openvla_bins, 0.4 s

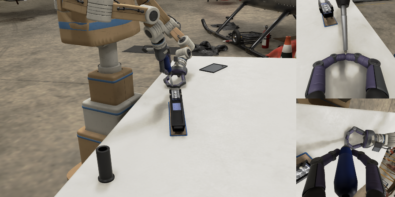R 89 -137 1517, 27 62 73, 29 -78 55, 26, tips 0 -22 146, 0 21 146. L 121 -53 1613, -29 78 -56, -93 -8 36, 0, tips 0 6 129, 0 -5 130. Base. Camera 558, -6 -93 -37

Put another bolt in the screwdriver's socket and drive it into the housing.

130 131 133 128 128 128 22 128 128 128 128 128 128 128 128 128 128 128 128 0 128 128 128 128 128 128 128 128 128
